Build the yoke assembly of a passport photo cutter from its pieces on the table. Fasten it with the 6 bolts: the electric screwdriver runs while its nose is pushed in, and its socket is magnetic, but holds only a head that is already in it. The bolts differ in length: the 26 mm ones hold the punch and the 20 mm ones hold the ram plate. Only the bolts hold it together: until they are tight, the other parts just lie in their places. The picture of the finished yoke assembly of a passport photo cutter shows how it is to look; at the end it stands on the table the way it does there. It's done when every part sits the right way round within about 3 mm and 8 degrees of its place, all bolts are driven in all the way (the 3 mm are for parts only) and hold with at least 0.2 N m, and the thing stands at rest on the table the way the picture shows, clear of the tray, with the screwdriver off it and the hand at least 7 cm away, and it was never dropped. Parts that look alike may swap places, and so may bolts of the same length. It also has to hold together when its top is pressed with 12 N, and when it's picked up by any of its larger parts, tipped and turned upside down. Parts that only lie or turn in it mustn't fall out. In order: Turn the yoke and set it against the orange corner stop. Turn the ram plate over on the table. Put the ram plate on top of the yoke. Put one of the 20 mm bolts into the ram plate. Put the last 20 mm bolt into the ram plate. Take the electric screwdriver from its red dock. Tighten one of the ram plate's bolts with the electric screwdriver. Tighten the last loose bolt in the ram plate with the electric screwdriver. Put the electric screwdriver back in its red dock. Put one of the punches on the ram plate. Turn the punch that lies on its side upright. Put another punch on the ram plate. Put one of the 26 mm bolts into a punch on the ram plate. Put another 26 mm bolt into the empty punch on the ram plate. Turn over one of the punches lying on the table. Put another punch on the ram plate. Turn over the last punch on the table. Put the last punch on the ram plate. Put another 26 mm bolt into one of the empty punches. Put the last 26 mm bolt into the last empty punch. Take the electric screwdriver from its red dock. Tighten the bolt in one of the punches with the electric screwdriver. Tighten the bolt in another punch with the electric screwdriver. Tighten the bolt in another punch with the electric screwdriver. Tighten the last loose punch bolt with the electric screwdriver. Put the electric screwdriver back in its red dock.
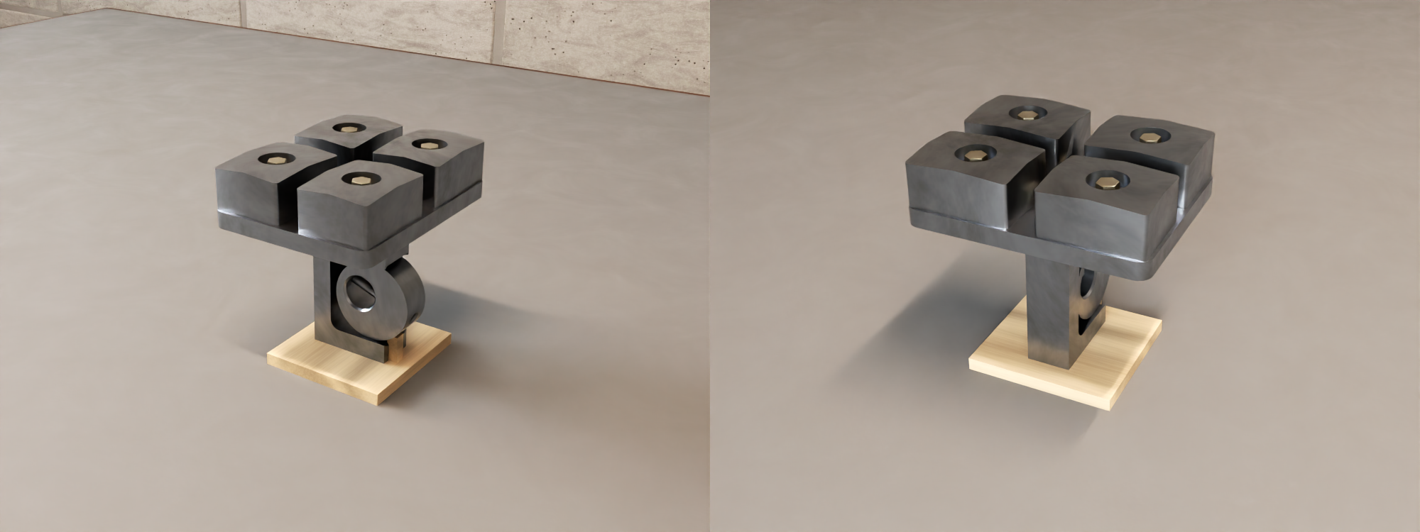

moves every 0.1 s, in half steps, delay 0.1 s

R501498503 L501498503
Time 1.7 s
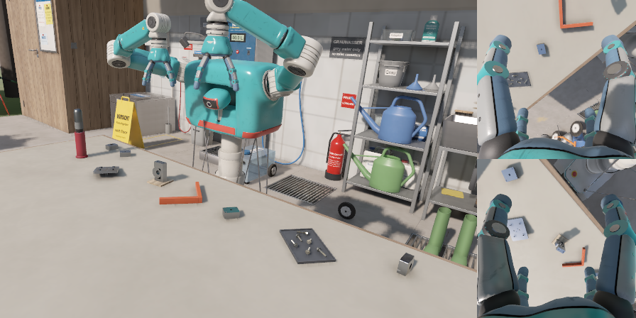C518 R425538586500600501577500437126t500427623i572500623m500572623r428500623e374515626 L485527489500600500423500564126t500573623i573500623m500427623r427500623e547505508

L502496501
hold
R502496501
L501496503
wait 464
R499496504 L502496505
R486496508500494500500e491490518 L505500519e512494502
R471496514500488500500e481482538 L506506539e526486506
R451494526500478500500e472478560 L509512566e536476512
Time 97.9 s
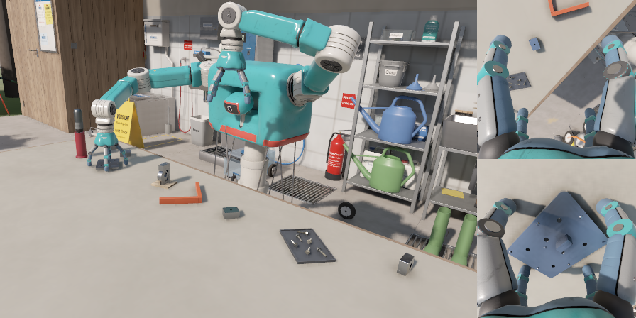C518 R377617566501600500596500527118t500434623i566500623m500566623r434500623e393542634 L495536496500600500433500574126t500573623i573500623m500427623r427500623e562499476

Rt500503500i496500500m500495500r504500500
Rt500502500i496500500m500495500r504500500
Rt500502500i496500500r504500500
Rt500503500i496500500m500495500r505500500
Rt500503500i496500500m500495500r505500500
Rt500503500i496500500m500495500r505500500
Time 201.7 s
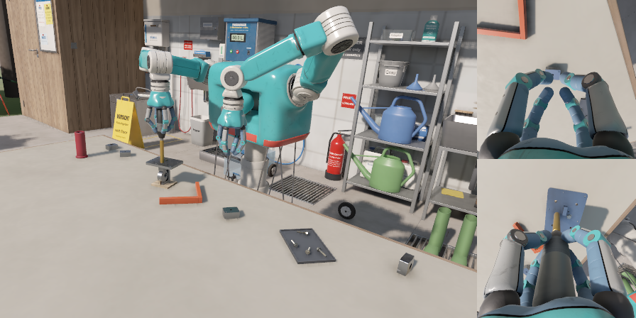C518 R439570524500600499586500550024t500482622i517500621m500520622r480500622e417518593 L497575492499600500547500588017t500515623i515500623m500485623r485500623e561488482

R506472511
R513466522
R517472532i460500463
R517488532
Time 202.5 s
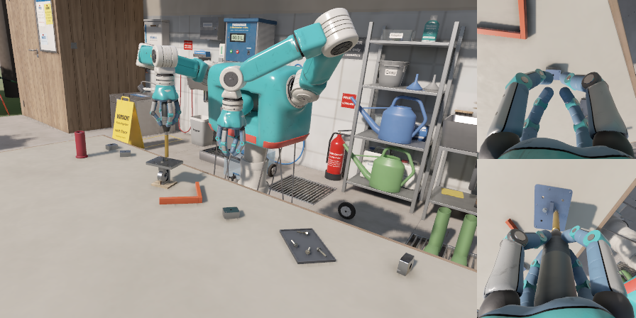C518 R441565531501600500586499550024t500482622i517500622m500520622r480500622e414515597 L497576492500600501547500588017t500515623i515500623m500485623r485500623e561489482

hold
hold
hold
hold
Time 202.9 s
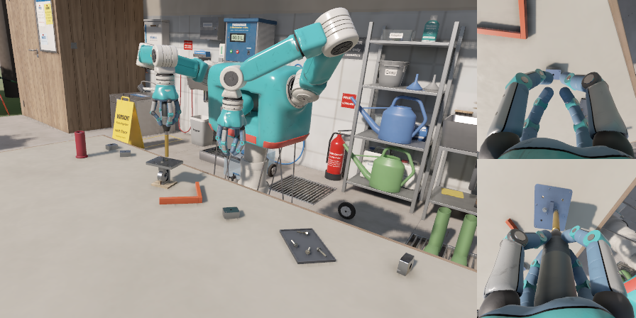C518 R441565531501600500586499551024t500482622i517500622m500520622r480500622e414515597 L497575492499600501547500588017t500515623i515500623m500485623r485500623e561489482

hold
hold
R502496501
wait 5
R501496503
R503500503
R503506503
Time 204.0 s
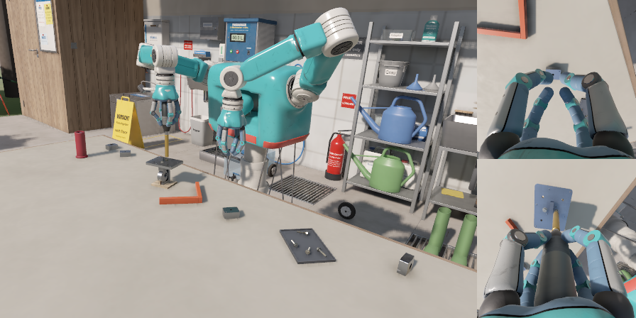C518 R442565531501600500586499551024t500482622i517500622m500520622r480500622e414515597 L497575492500600501547500588017t500515623i515500623m500485623r485500623e561489482

R501508503
R501506503
R501504503
R501502503
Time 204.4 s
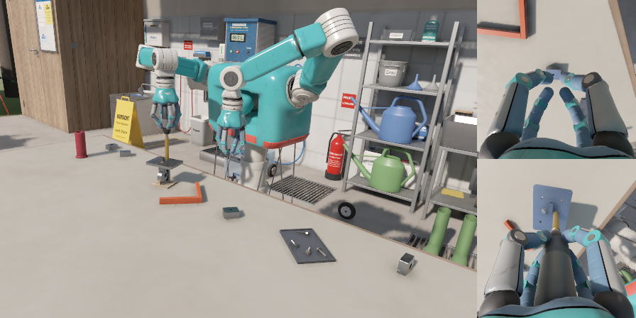C518 R442567531501600500586499551024t500482622i517500622m500520622r480500622e413516597 L497575492500600501547500588017t500515623i515500623m500485623r485500623e561489482

R501506503
R501510503
R502512501
R502514501
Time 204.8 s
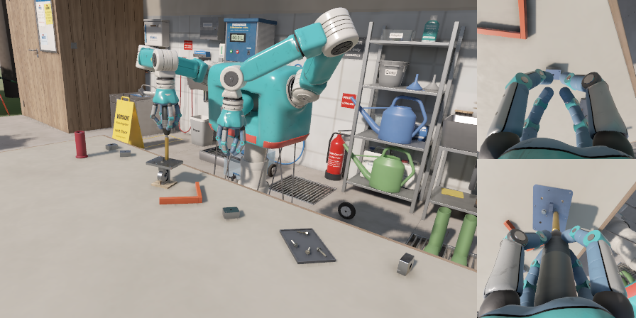C518 R441568531500600500586500550024t500482622i517500622m500520622r480500622e413516597 L497575492499600500547500588017t500515623i515500623m500485623r485500623e561489482

R504516501
R504514501
R502518501
R502522501
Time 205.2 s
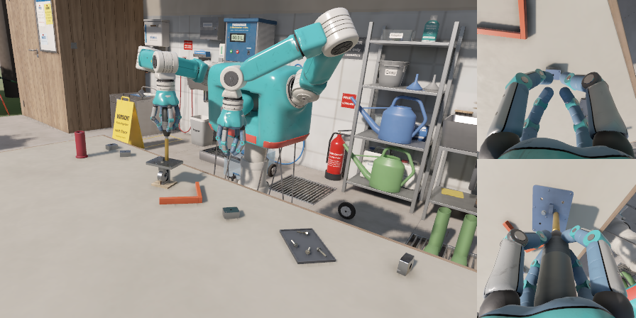C518 R442570531500600500586500551024t500482622i517500622m500520622r480500622e413517597 L497575492499600500547500588017t500515623i515500623m500485623r485500623e561489482

R502526501
R502528501
hold
R500530500
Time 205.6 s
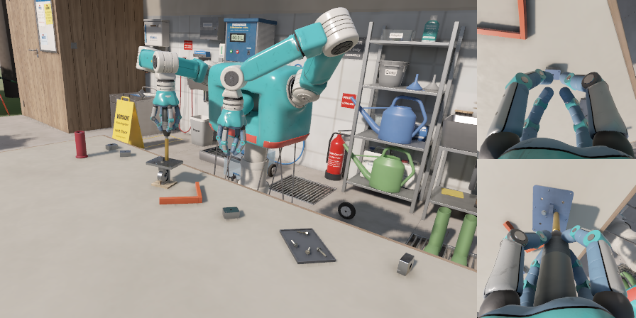C518 R442570531500600499586500550024t500482622i517500622m500520622r480500622e413517597 L497575492499600500547500588017t500515623i515500623m500485623r485500623e561489482

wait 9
R501526503
R501514503
R502496501
R502476501
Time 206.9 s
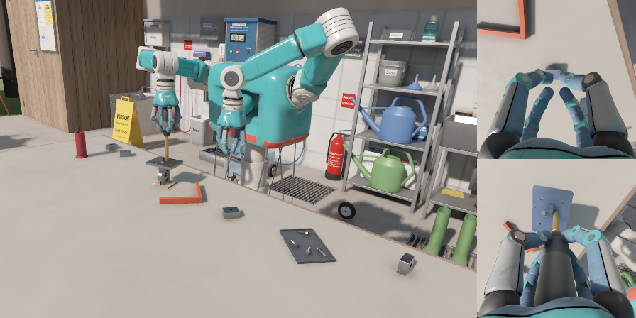C518 R442570531500600500586500550024t500482622i517500622m500520622r480500622e413518597 L497575492499600500547500588017t500515623i515500623m500485623r485500623e561489482

R499460504
R480458514
R458466527e477482532
R435478541
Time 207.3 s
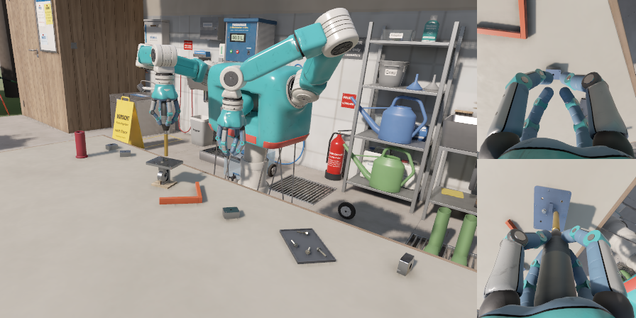C518 R440564532500600500586500551024t500482622i517500622m500520622r480500622e412515599 L497575492499600501547500588017t500515623i515500623m500485623r485500623e561489482

R420484553
R412488556
R412488556e463496569
R414490557
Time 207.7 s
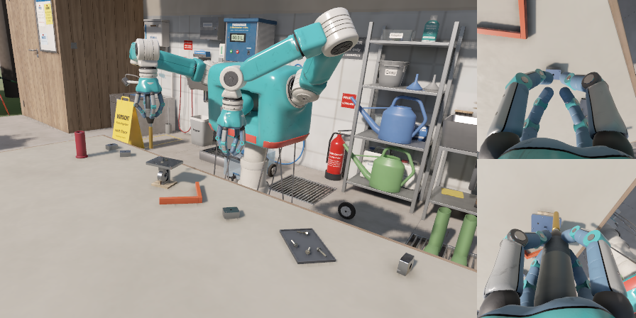C518 R423561542501600500586499551024t500482622i517500622m500520622r480500622e403514611 L497575492500600501547500588017t500515623i515500623m500485623r485500623e561489482

R414492557
R414492555
R415492553
R415490553500500500500e484498554
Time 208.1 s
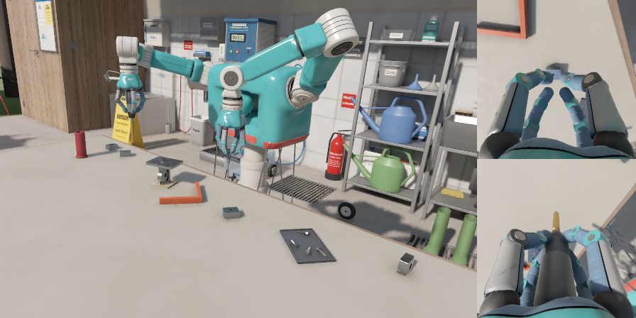C518 R404560553501600500586499551024t500482622i517500622m500520622r480500622e397514625 L497575492499600501547500588017t500515623i515500623m500485623r485500623e562489482

R413488554
R413490554
R412494556
R413492554
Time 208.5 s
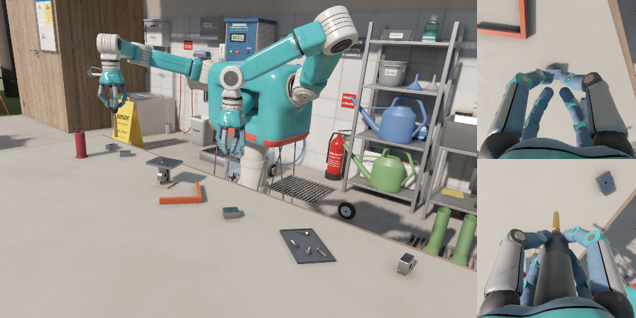C518 R385559564501600500586499551024t500482622i517500622m500520622r480500622e394515636 L497575492499600500547500588017t500515623i515500623m500485623r485500623e561488482

R413490554
R417492554
R419494554500500500500e501498515
R414492555
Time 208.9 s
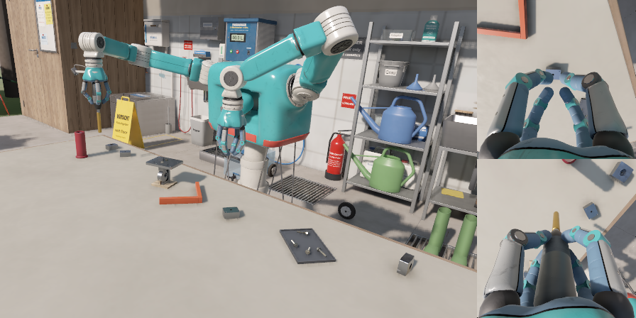C518 R365558576501600499586499551024t500482622i517500622m500520622r480500622e392516642 L497575492500600500547500588017t500515623i515500623m500485623r485500623e561488482

R413488554
R420488551
R431500546
R457522528
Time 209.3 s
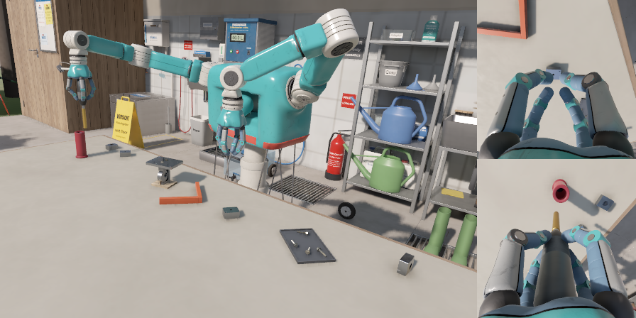C518 R346557587502600499586499551024t500482622i517500622m500520622r480500622e393516641 L497575492499600500547500588017t500515623i515500623m500485623r485500623e562489482

R484546509
R497564501e494526510
R499572502
R501576503
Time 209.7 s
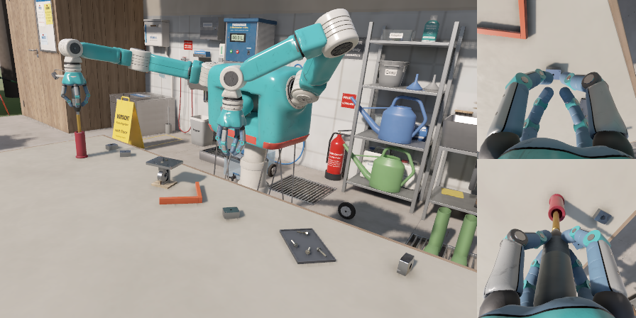C518 R340567590501600499586499551024t500482622i517500622m500520622r480500622e392521640 L497575492499600501547500588017t500515623i515500623m500485623r485500623e562489482

R503574499
R503560499
R502544501
R501530503
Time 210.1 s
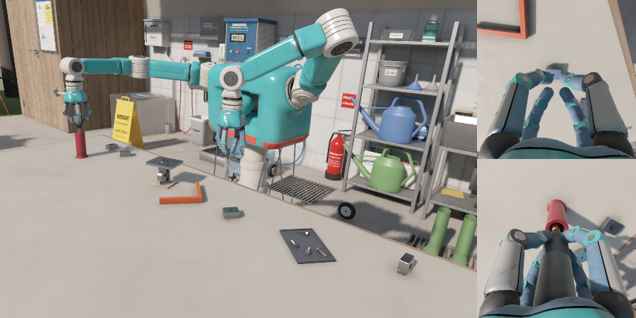C518 R340583590501600499586499551024t500482622i517500622m500520622r480500622e391528642 L497575492500600501547500588017t500515623i515500623m500485623r485500623e562489482

R501520503
R502508501
hold
hold
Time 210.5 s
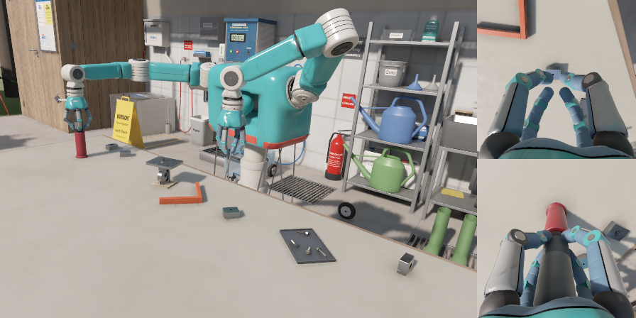C518 R340588590501600499586499551024t500483622i517500622m500520622r480500622e391531642 L497575492499600500547500588017t500515623i515500623m500485623r485500623e562489482

R500498500
hold
R500500500t500518490i475500485m500475486r526500485
Rt500501500i499500500m500499500r501500500
Rt500498500i501500500m500501500r499500500
Rt500498500i502500500m500502500r498500500
Rt500497499i503500499m500503499r498500499
R500500500t500492500i509500500m500507500r493500500
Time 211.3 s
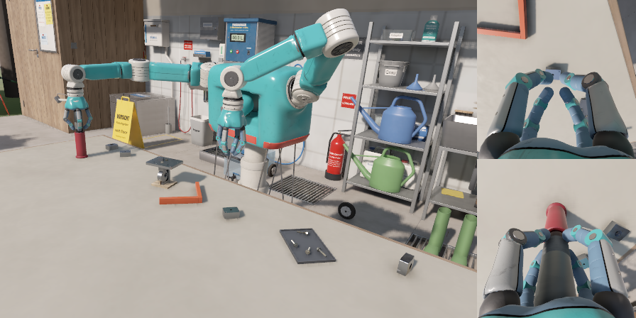C518 R340588590501600499586500551029t500480623i520500622m500522622r477500623e391531642 L497575492499600500547500588017t500515623i515500623m500485623r485500623e561489482

Rt500486500i517500500m500515500r486500500
Ri513500501m500513501r489500501
Rm500507501
Rr498500500
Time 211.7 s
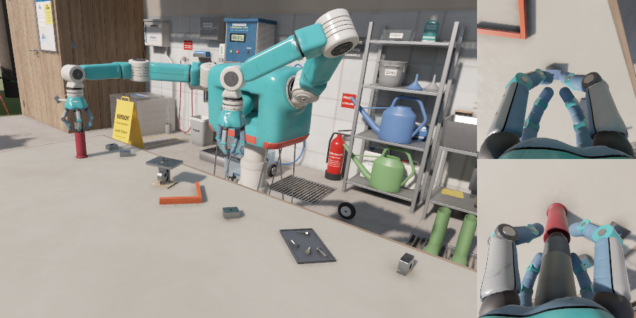C518 R340588590501600499586500551052t500468623i532500623m500533623r467500623e391531642 L497576492499600501547500588017t500515623i515500623m500485623r485500623e561489482

R502492501
R502478501
R501458503
R501440503
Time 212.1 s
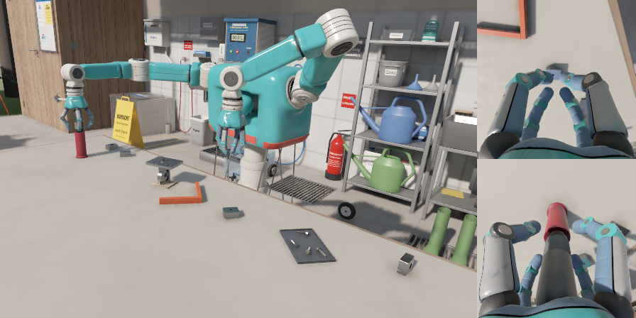C518 R340587590501600499586500551056t500465623i535500623m500535623r465500623e391530642 L497576492500600501547500588017t500515623i515500623m500485623r485500623e561489482

R502430501e502464494
R499430502t500499501
R499430502
R504434501
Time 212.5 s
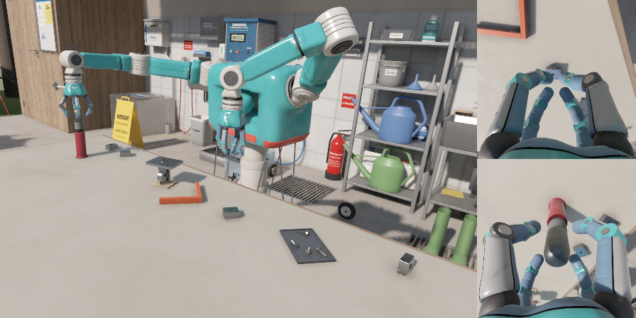C518 R340573590501600499586500551057t500465623i535500623m500535623r465500623e391524641 L497575492499600500547500588017t500515623i515500623m500485623r485500623e561488482

R504440501
R504452501
R504468501
hold
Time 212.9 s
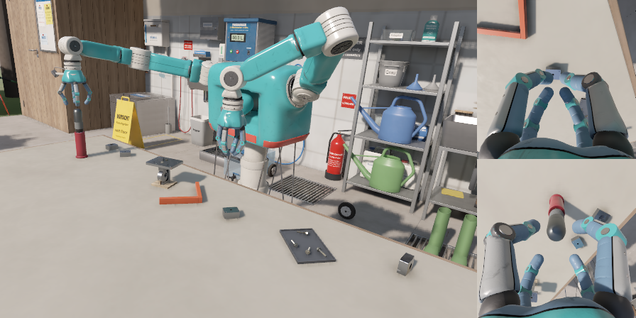C518 R340562590501600499586500551057t500464624i535500623m500535623r465500623e392518640 L497575492499600500547500588017t500515623i515500623m500485623r485500623e561489482

hold
hold
hold
hold
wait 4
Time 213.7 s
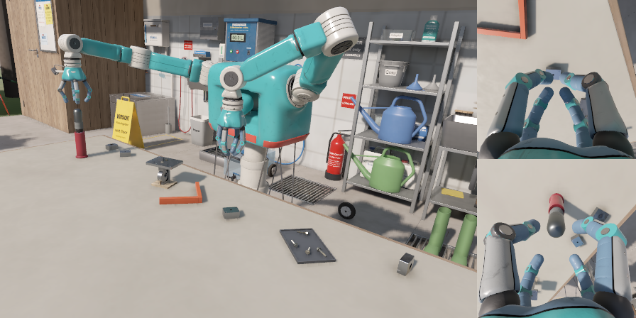C518 R340560590501600499586500551057t500464624i535500623m500535623r465500623e392518640 L497576492500600501547500588017t500515623i515500623m500485623r485500623e561489482

hold
hold
hold
hold
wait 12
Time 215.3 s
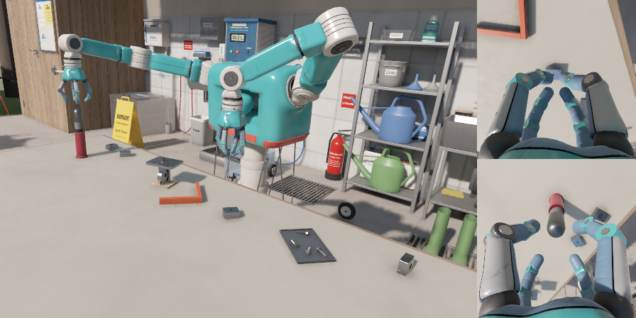C518 R340560590501600499586500551057t500464624i535500623m500535623r465500623e392518640 L497576492499600501547500588017t500515623i515500623m500485623r485500623e561489482

hold
hold
hold
hold
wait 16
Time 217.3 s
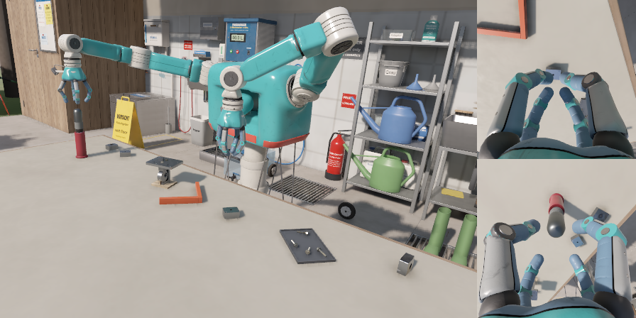C518 R340560590501600499586500551057t500464624i535500623m500535623r465500623e392518640 L497576492499600501547500588017t500515623i515500623m500485623r485500623e561489482

hold
hold
hold
hold
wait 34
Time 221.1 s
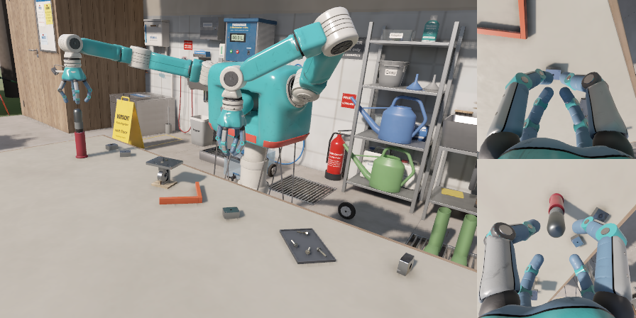C518 R340560590501600499586500551057t500464624i535500623m500535623r465500623e392518640 L497576492499600501547500588017t500515623i515500623m500485623r485500623e561489482

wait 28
Ri501500500r499500500
Rt500495501i510500502m500505501r490500502
Rt500483503i529500502m500517503r472500502
Rt500471502i545500495m500530502r455500495
Rt500472499i552500484m500532499r449500484
Rt500478497i533500487m500523497r467500487
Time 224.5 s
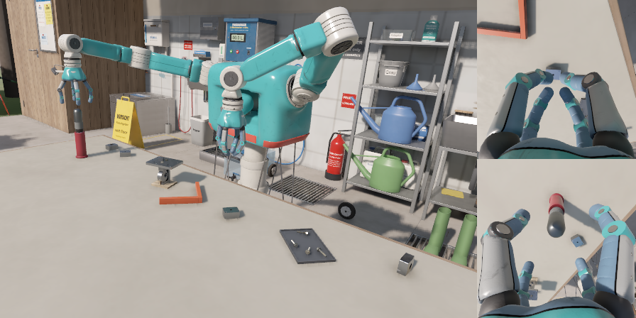C518 R340560590501600499586500551099t500443627i567500624m500556627r433500624e392518640 L497576492499600501547500588017t500515623i515500623m500485623r485500623e561489482

Ri520500488
Ri508500493r492500494
Rr495500495
hold
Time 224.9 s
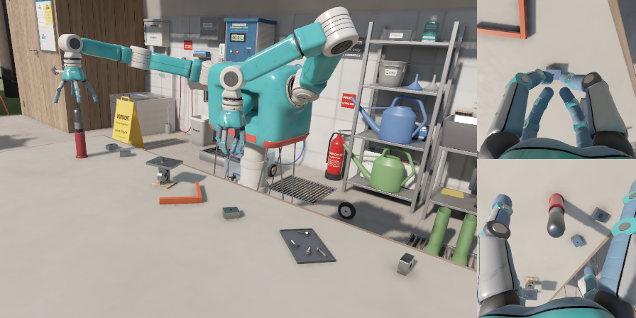C518 R340560590501600499586500551126t500427624i594500610m500572624r407500611e392518640 L497576492499600501547500588017t500515623i515500623m500485623r485500623e561489482

Ri502500498
Ri502500498r499500499
Ri502500498r499500500
Rr499500500
Ri502500498
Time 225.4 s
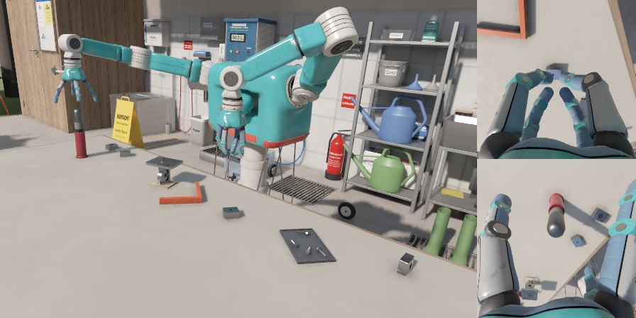C518 R340560590501600499586500551126t500427624i593500612m500572624r404500608e392518640 L497576492499600501547500588017t500515623i515500623m500485623r485500623e561489482

Rt500504500i504500496m500496500
R500492500t500512500m500488500
R500490500
R502488501t500510499m500490499
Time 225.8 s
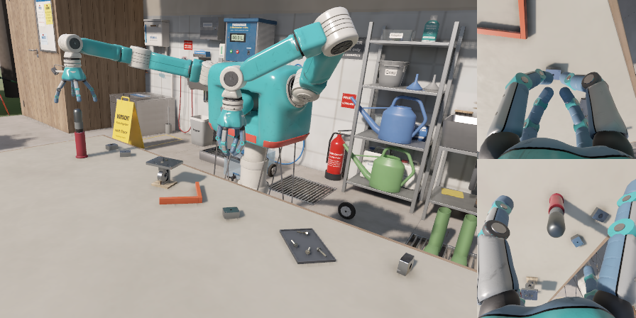C518 R340560590501600499586500551122t500432624i592500612m500568624r403500608e392518639 L497575492500600500547500588017t500515623i515500623m500485623r485500623e561489482

R501486503t500507499m500491499
R501484503t500506499m500490499
R501486503t500505500m500489500
R501488503t500506500m500488500
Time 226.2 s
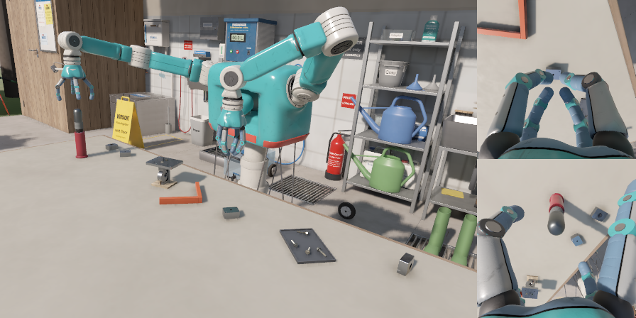C518 R340558590501600499586500551098t500443623i592500612m500555623r403500608e393517639 L497575492500600501547500588017t500515623i515500623m500485623r485500623e561489482

R504490506500498500500t500507500m500488500
R517504522500494500500t500508500m500488500
R529520541500488500500t500508500m500489500e495502580
R542536559500484500500t500508500m500495500
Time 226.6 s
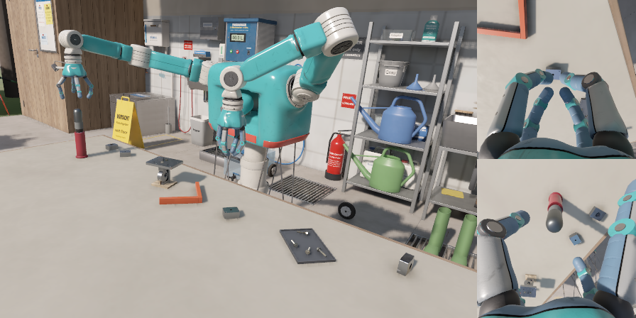C518 R341557592501600499585500552077t500451623i592500612m500541623r403500608e392517642 L497576491500600501547500588017t500515623i515500623m500485623r485500623e561489482

R551546569500480500500t500507500m500495500
R554552572498478499500t500508500m500499500
R556552571498480499500t500509498i503500497m500485496r501500501
R554552570500480500500t500521494i501500499m500468487r503500503
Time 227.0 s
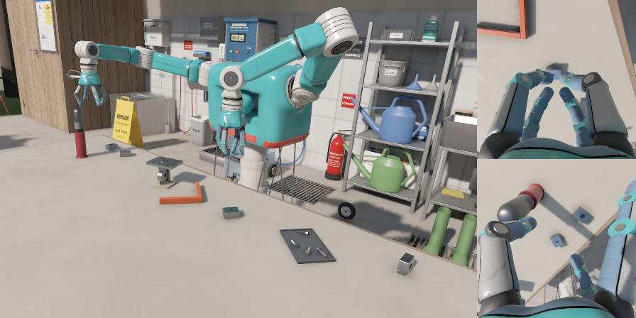C518 R351567606501600499577500564061t500460623i592500612m500535623r404500608e393519665 L497575492499600501547500588017t500515623i515500623m500485623r485500623e561489482

R549552568500480500500t500530487i498500502m500459476r506500505
R540560558500482500500t500498502i506500495m500510503r499500499
R530570544500486500500r498500498
R521576528501492498500i503500497
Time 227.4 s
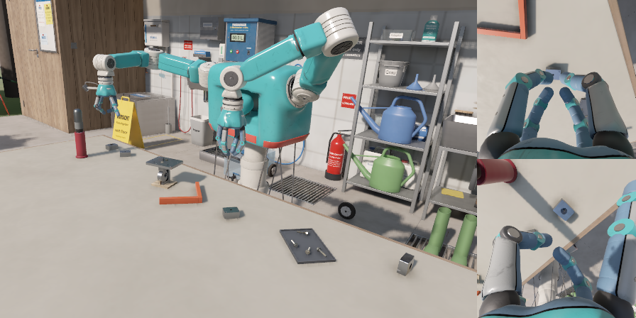C518 R361580620500600499567501574006t500484616i591500613m500503610r407500612e398520683 L497575492499600501547500588017t500515623i515500623m500485623r485500623e561489482

R516578515501496498500i502500498e500514506
R510578508500498500500m500506501 Le500500500
R506574502
R502562501
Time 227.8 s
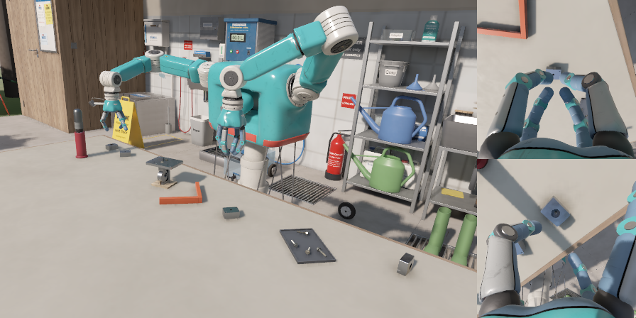C518 R364597624500600499564500577052t500467624i596500609m500532623r404500609e399523685 L497575492499600500547500588017t500515623i515500623m500485623r485500623e561488482

R499538497e494512489
R500518500
R500502500
hold
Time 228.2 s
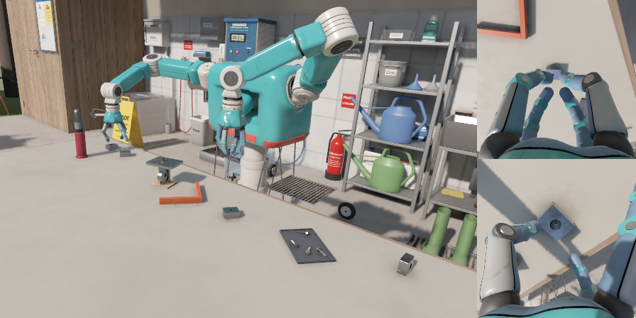C518 R364608624500600499564500577053t500466623i596500608m500533623r404500609e398527683 L497575492499600500547500588017t500515623i515500623m500485623r485500623e561489482

hold
hold
hold
hold
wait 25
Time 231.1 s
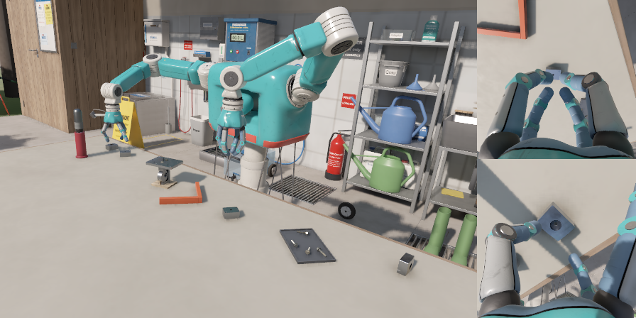C518 R364608624500600499564500577053t500466623i596500608m500533623r404500609e397528683 L497575492499600500547500588017t500515623i515500623m500485623r485500623e561489482

hold
hold
hold
hold
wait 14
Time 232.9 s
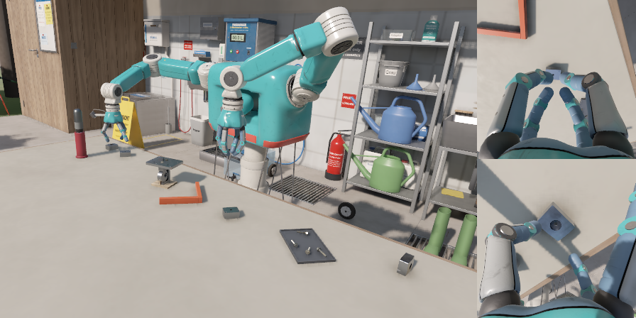C518 R364608624500600499564500577053t500466623i596500608m500533623r404500609e398528683 L497575492499600500547500588017t500515623i515500623m500485623r485500623e561489482

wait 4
R494500500
R484508498500498500500
R482518497
R485524499500498500500
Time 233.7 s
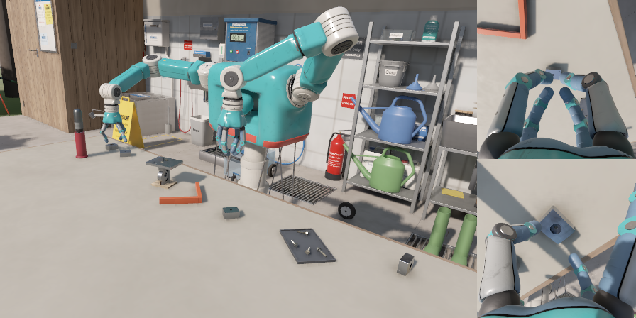C518 R363609624501600499564500577053t500466623i596500608m500533623r404500609e397529682 L497575492499600500547500588017t500515623i515500623m500485623r485500623e561489482

R493524502
R497520501
R500512500
R502506501
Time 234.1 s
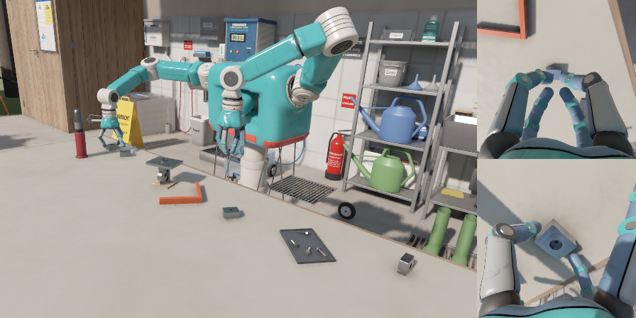C518 R360615623501600499563500578053t500466623i596500608m500533623r404500609e396532680 L497575492499600500547500588017t500515623i515500623m500485623r485500623e561489482

hold
hold
R500496500t500505500m500495500
R500498500
